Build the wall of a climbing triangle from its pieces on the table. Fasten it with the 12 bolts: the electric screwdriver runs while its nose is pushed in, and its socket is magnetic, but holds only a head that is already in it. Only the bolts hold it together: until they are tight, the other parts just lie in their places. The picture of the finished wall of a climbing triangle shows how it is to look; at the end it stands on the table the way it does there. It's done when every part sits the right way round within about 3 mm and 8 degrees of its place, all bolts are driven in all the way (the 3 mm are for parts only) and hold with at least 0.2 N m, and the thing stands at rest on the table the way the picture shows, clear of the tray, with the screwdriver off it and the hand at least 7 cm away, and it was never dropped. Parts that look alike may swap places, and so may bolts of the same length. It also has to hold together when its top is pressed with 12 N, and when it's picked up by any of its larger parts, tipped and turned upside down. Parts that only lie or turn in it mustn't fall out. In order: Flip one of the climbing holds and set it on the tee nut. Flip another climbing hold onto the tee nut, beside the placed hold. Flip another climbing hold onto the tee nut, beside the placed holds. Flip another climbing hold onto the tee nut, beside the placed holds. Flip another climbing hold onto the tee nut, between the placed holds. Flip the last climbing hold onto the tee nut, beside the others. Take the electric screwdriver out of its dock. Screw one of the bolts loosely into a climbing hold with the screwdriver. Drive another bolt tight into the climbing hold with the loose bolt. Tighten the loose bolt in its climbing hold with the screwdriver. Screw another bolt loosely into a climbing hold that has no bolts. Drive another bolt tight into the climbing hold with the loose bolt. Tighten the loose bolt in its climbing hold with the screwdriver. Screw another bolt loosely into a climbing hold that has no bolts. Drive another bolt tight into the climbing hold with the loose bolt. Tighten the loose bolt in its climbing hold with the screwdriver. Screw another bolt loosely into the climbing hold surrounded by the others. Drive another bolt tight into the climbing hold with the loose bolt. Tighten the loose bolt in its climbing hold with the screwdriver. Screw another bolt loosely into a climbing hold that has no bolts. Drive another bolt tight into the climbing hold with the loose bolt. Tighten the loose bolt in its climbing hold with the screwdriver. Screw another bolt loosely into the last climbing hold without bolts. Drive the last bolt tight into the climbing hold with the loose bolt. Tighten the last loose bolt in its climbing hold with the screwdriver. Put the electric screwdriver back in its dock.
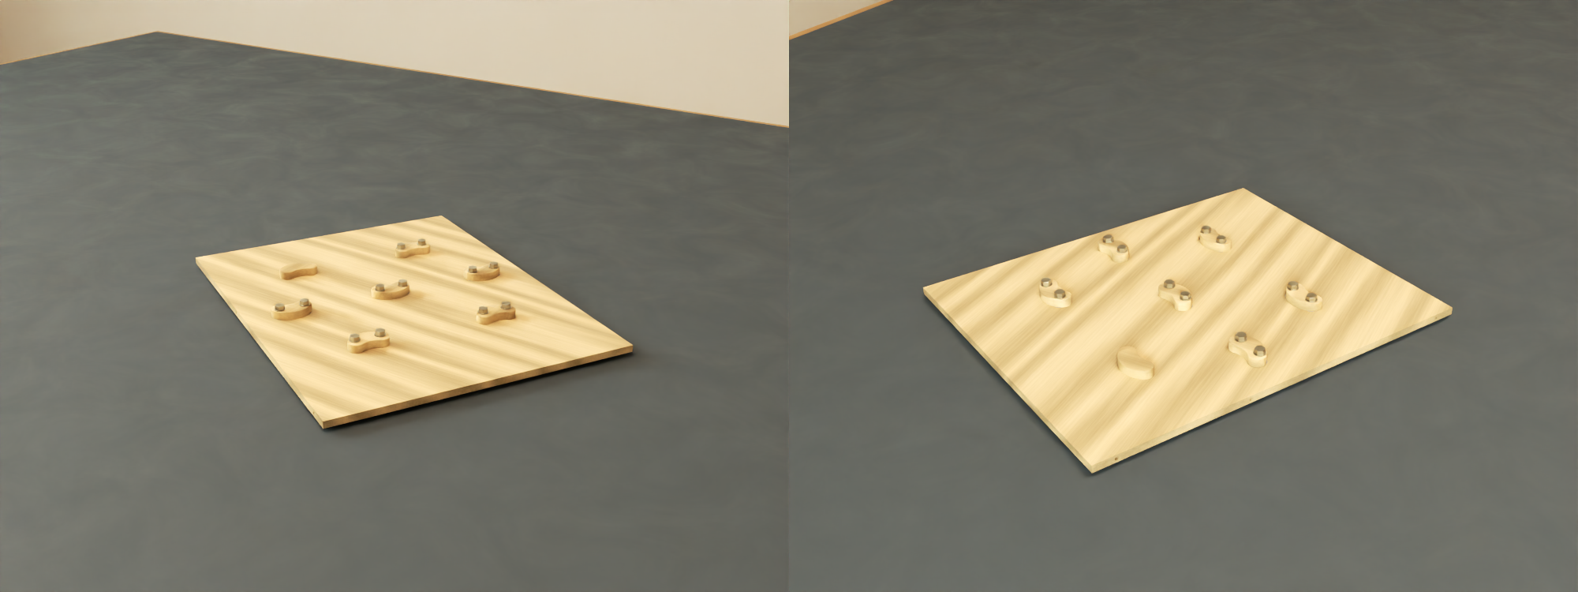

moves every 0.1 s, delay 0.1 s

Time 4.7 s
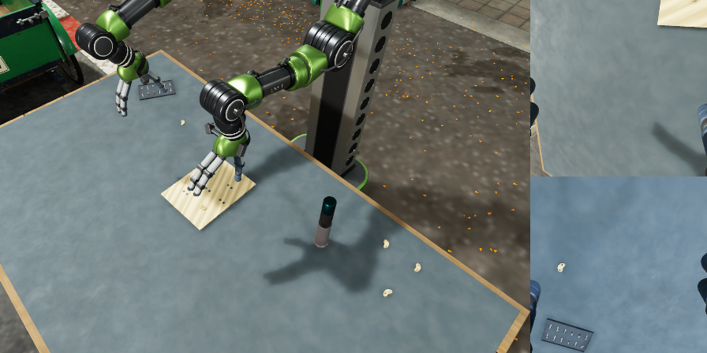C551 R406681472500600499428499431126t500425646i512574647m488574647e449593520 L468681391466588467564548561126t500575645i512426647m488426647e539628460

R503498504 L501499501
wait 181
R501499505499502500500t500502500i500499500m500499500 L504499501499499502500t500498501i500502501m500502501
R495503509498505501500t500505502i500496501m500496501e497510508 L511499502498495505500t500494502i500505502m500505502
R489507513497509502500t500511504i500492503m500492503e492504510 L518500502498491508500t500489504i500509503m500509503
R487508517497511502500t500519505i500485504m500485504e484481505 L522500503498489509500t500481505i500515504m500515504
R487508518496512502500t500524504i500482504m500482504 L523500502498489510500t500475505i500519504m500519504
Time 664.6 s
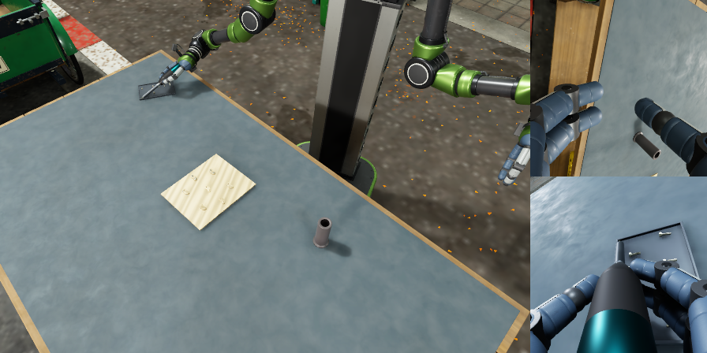C551 R396731564421541454462527589021t500479645i512517646m488516646e492665567 L651681394469584455449445434026t500522646i512479647m488479647e623668493

R499499500535481520500
R500499500538479522500
R500499500540478523500
R501499500541477524500
R500499500541478524500
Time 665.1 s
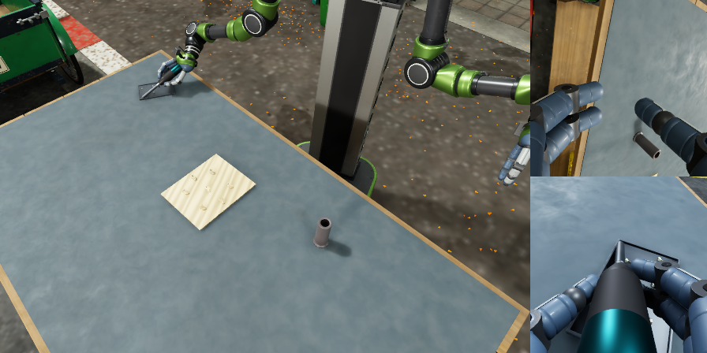C551 R396731564422542453440471575021t500479645i512517646m488516646e494666564 L651681394469584455449445434026t500522646i512479647m488479647e623668493

R501498501537480521500
R501497502528484516500
R502495502519490510500
R503494503
R504492502
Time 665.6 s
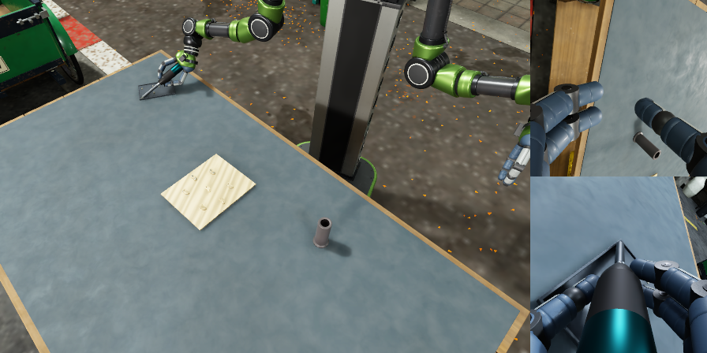C551 R396730564422543453438432541021t500479645i512517646m488516646e500667559 L651681394469584455449445434026t500522646i512479647m488479647e623668493

R504489501501500499500
R504485497500504496500
R504480491500508490500
R504475484500513484500
R503471477500518478500
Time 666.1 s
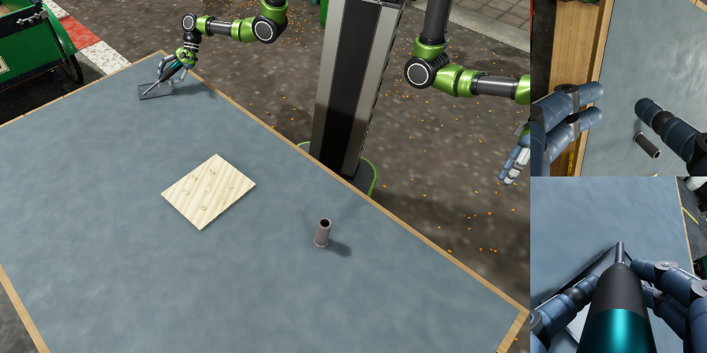C551 R397726563423547457437435542021t500479645i512517646m488516646e503668557 L651681394469584455449445434026t500522646i512479647m488479647e623668493

R500469472500522473500
R498468469500525470500
R493468468500526468500m500483493
R489470469500528466500
R484472469500529464500
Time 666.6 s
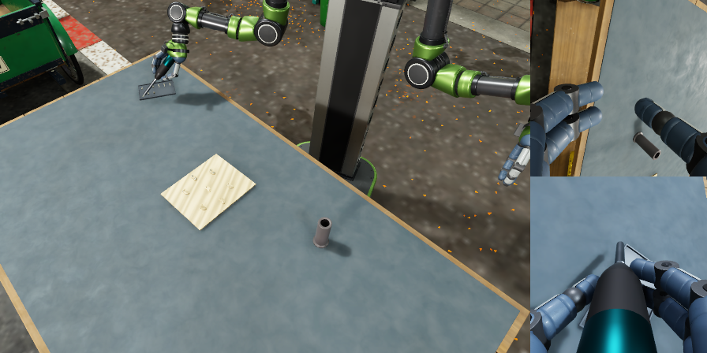C551 R396715552436574479433459562021t500479645i512517646m488516646e504668554 L651682394469584455449445434026t500522646i512479647m488479647e623668493

R479474469500531462500
R476475471500531461500
R474478473500531461500
R475481477500529464500
R479485483500524470500
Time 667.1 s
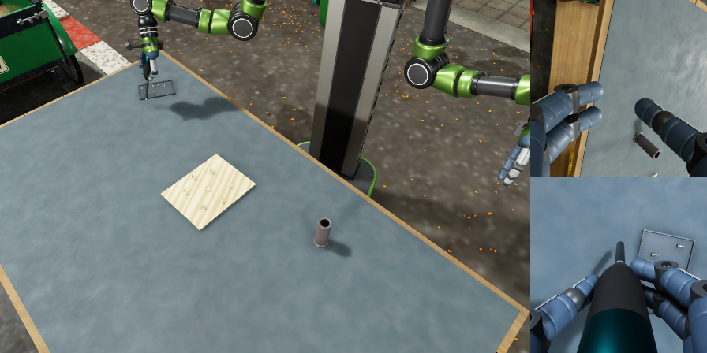C551 R388707541476597497451490587021t500479645i512517646m488516646e481662553 L651681394469584455449445434026t500522646i512479647m488479647e623668493

R486488489500518478500
hold
hold
hold
hold
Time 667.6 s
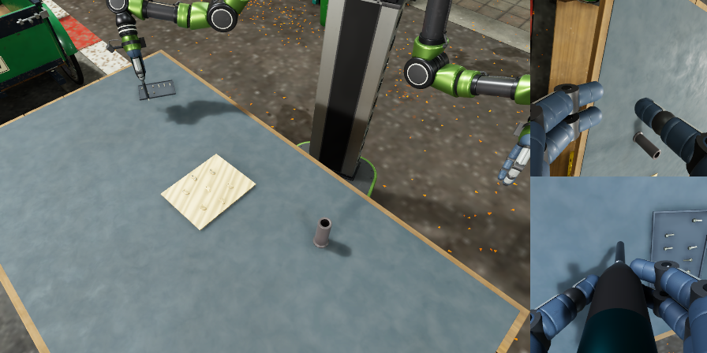C551 R384704538500600499468500595021t500479645i512517646m488516646e464654552 L651681394469584455449445434026t500522646i512479647m488479647e623668493

hold
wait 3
R501498501
hold
hold
hold
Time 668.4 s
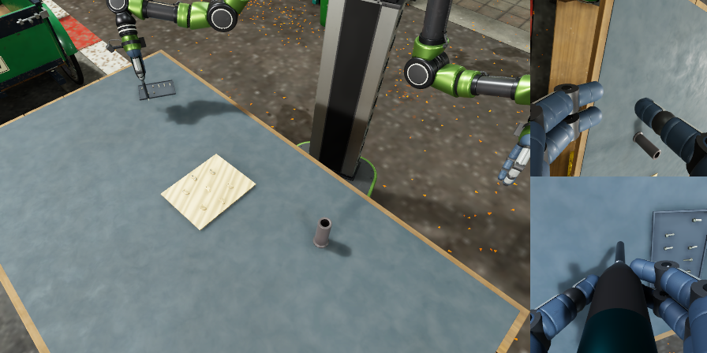C551 R383704538499600499468500595021t500479645i512517646m488516646e464653553 L651681394469584455449445434026t500522646i512479647m488479647e623668493

hold
hold
hold
hold
hold
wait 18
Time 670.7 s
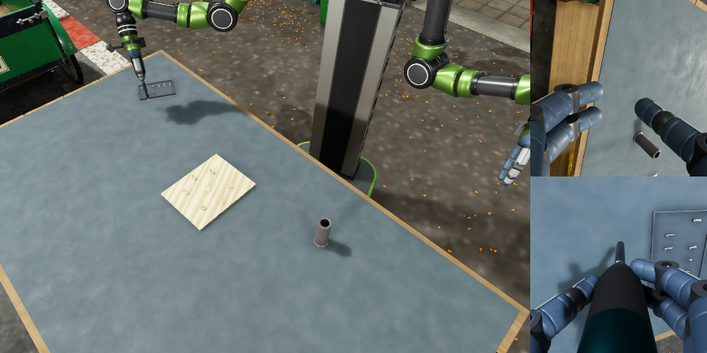C551 R383704538499600499468500595021t500479645i512517646m488516646e464653553 L651681394469584455449445434026t500522646i512479647m488479647e623668493

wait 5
R501498500
R504498494499501500500
R508498486
R516499473500502500500
R522499461500503500500
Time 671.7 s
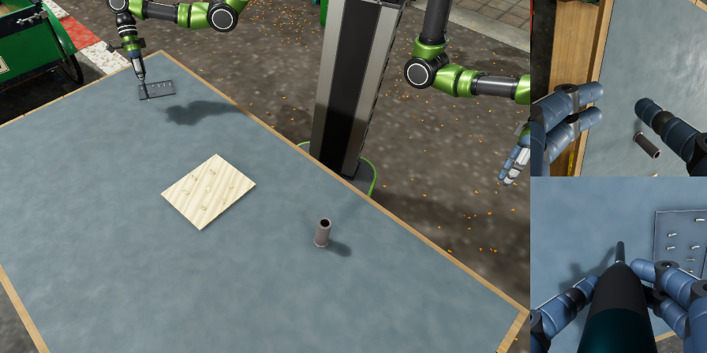C551 R384704536500600499468501595021t500479645i512517646m488516646e465654552 L651681394469584455449445434026t500522646i512479647m488479647e623668493

R528500449500504500500
R530499442500504500500
R531499439500504500500
R531498439499504500500
R532498439499504500500
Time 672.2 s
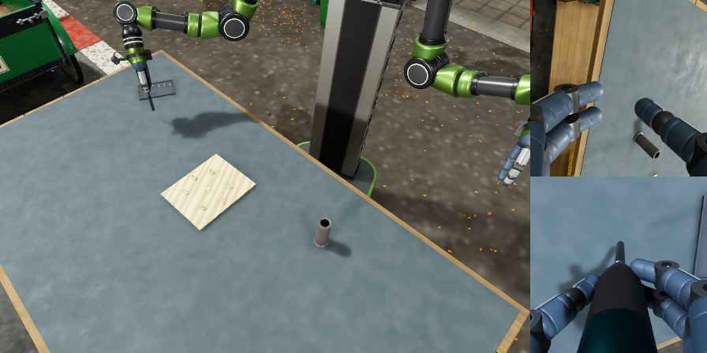C551 R393705518500600500473500596021t500479645i512517646m488516646e474659546 L651681394469584455449445434026t500522646i512479647m488479647e623668493

R533499439499505501500
R533500439499505500500
R533500439499505500500
R532499439499504500500
R533499439499504500500
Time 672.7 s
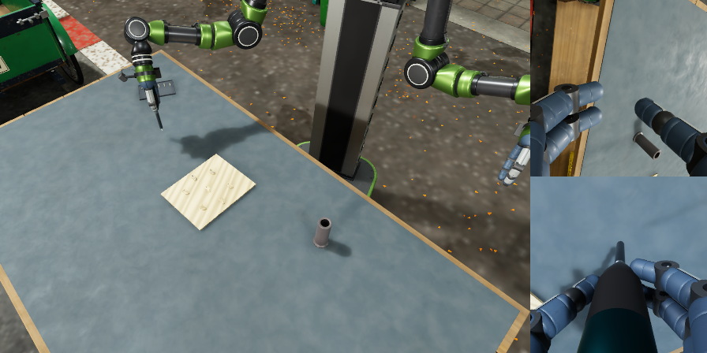C551 R405705493499600499479501598021t500479645i512517646m488516646e482662539 L651681394469584455449445434026t500522646i512479647m488479647e623668493

R532499439500504500500
R532499438499504500500
R532498438499504500500
R534499438499505500500
R534498438499505500500
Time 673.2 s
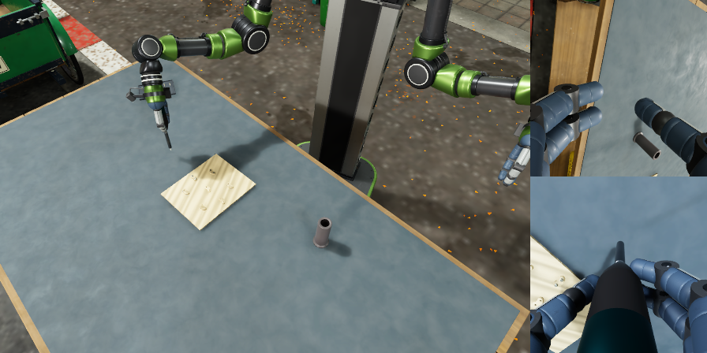C551 R417705469500600499484501599021t500479645i512517646m488516646e487663533 L651682394469584455449445434026t500522646i512479647m488479647e623668493

R534498439499505500500
R532498439499504501500
R532499441499504500500
R529500445499504501500
R526502451
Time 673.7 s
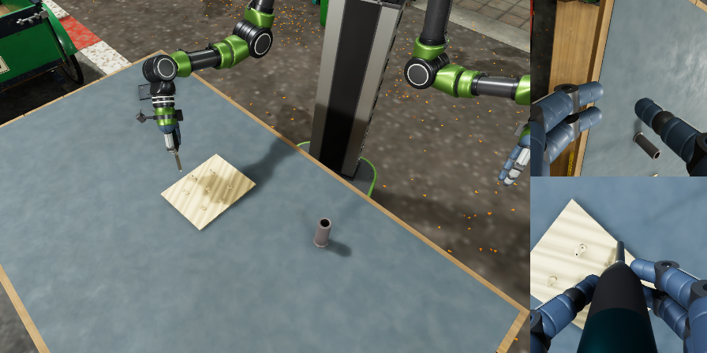C551 R429705445499600499490501600021t500479645i512517646m488516646e489661524 L651682394469584455449445434026t500522646i512479647m488479647e623668493

R519503462499503500500
R513504475
R507503486
hold
hold
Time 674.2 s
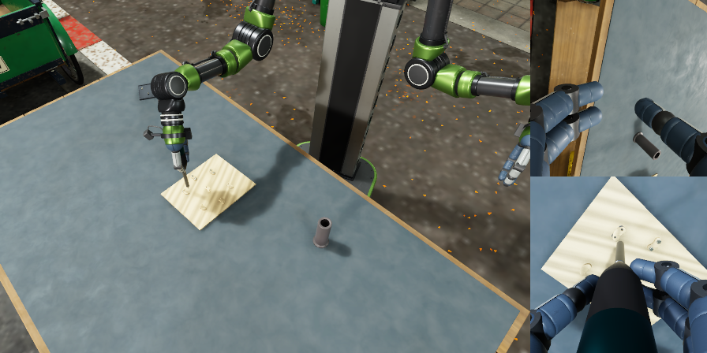C551 R436707430500600499494501600021t500479645i512517646m488516646e489659517 L651682394468584455449445434026t500522646i512479647m488479647e623668493

hold
hold
hold
hold
hold
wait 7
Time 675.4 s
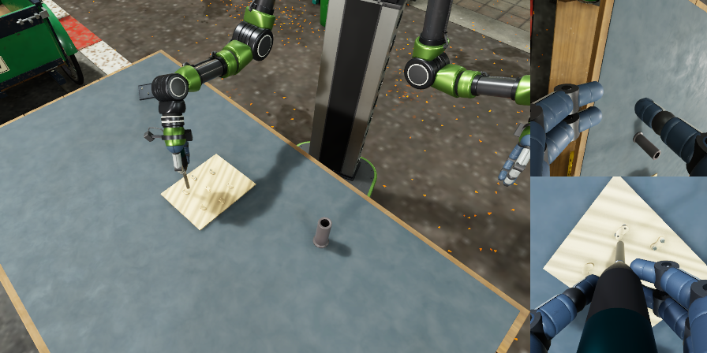C551 R436707430500600498494502600021t500479645i512517646m488516646e489658516 L651682394468584455449445434026t500522646i512479647m488479647e623668493

hold
hold
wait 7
R499499501
R498500500
R497501500
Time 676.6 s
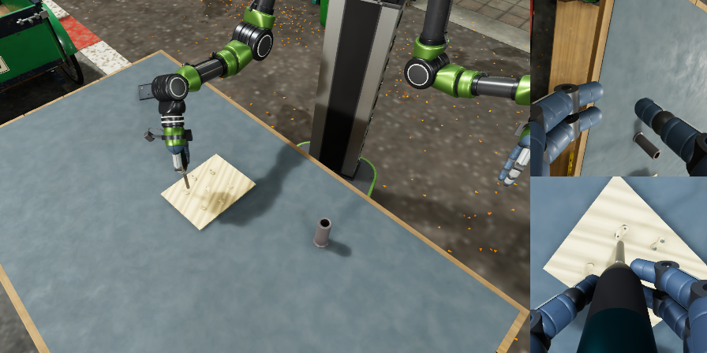C551 R436708430500600498494502600021t500479645i512517646m488516646e489658516 L651682394468584455449445434026t500522646i512479647m488479647e623668493

R497502499
R497502499
R497502499
R497502499
R498502499
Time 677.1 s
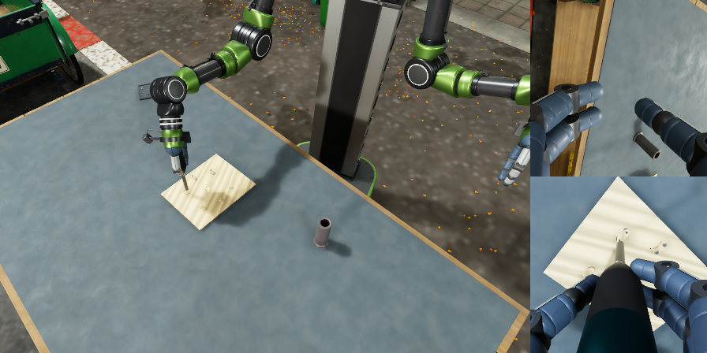C551 R435709429500600499494501600021t500479645i512517646m488516646e488658516 L651682394468584455449445434026t500522646i512479647m488479647e623668493

hold
R501500501
hold
R501499503
R499499502
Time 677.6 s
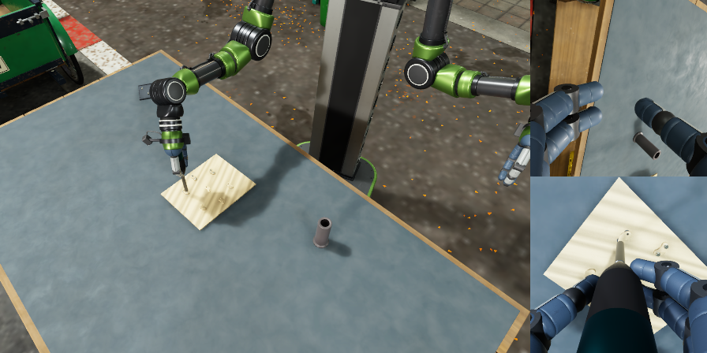C551 R435710429500600498494502600021t500479645i512517646m488516646e488658515 L651682394468584455449445434026t500522646i512479647m488479647e623668493

R499498500
R500498499
R502498499
R502499502
R501499504
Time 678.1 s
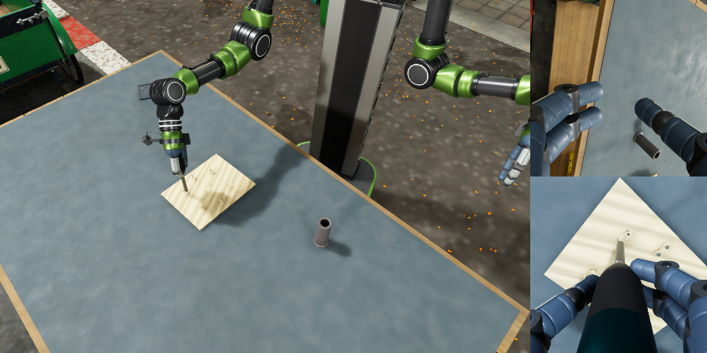C551 R434710428499600498494502600021t500479645i512517646m488516646e488657515 L651682394468584455449445434026t500522646i512479647m488479647e623668493

R499499503
R497499501
R499498499
R501499499
hold
